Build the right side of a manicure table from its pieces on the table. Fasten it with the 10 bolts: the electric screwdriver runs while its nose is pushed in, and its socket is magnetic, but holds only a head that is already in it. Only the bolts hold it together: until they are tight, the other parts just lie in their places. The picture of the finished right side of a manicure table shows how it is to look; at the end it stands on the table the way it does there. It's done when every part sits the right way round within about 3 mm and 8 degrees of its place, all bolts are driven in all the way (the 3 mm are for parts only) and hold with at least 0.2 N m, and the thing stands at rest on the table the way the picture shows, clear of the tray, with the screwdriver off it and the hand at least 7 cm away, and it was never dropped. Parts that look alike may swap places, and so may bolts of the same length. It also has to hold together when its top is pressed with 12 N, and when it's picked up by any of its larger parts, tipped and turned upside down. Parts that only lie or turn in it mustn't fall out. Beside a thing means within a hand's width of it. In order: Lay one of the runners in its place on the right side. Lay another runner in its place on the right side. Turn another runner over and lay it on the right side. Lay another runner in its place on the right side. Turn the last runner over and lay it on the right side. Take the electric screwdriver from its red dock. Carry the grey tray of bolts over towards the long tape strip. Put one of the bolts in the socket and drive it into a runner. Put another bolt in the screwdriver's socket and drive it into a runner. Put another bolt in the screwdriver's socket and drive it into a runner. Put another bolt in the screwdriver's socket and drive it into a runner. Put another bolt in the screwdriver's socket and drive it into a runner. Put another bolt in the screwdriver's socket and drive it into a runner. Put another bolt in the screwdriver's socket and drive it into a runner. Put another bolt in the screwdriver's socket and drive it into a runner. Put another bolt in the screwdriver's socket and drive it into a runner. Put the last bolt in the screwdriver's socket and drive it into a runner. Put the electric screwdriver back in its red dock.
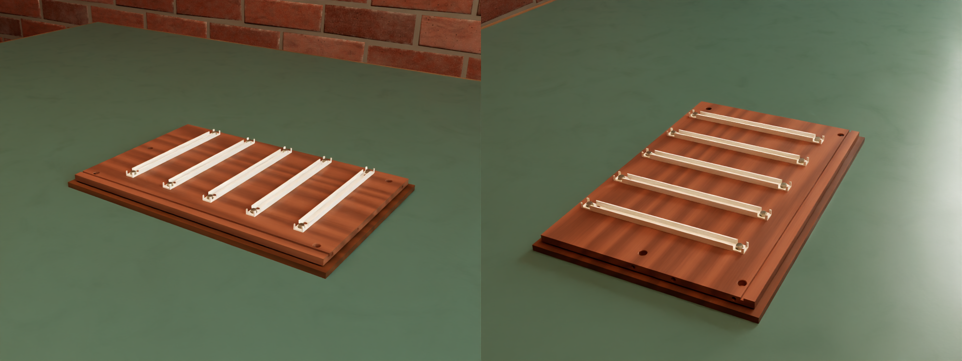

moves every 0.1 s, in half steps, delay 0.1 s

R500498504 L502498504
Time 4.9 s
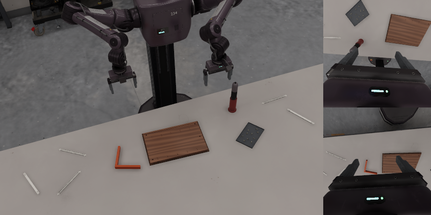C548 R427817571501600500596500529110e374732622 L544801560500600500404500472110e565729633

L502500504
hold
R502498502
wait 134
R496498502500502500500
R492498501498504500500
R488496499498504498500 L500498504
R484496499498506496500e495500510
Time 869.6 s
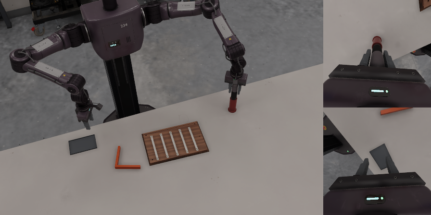C548 R380849543500600500485500401050e314758570 L572853590499600498405500532044e542758655

hold
hold
hold
hold
hold
hold
L498498502
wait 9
L498492502
L498484502
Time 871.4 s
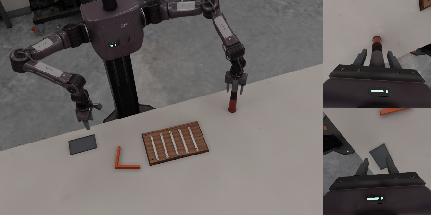C548 R380849543500600500485500401050e314758570 L572853590499600498405500532060e542758655

L498470502
L498456502
L500444500
L498434500
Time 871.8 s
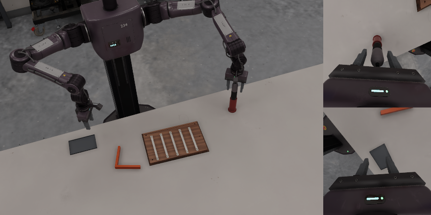C548 R380849543500600500485500401050e314758570 L573847590499600498405500532060e542756656

L496428502
L496428504
L490432503e492468495
L482436499e487456491
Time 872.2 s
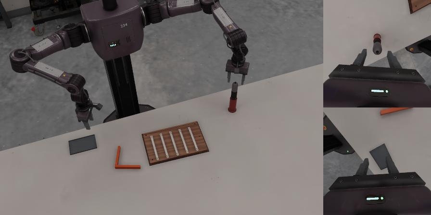C548 R380849543500600500485500401050e314758570 L573832590499600498405500532060e542752658

L466446499e486458497
L448460496e488466503
L429474496
L417486493e496486504
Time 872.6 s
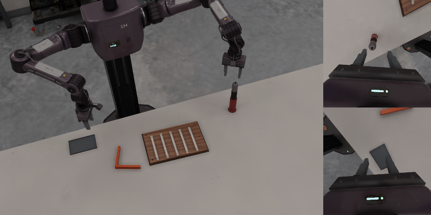C548 R380849543500600500485500401050e314759570 L565820589500600498405500532060e539743660

L409494491
L405498492
L403498492
L401498492e493488485
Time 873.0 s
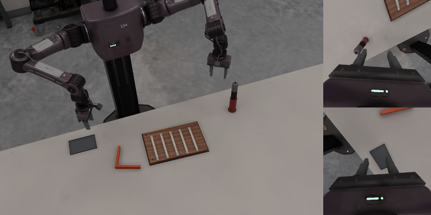C548 R380849543500600500485500401050e314758570 L546818587500600498405501532060e539742662

L401498492
L401496492
L401498492
L405498492e481466463
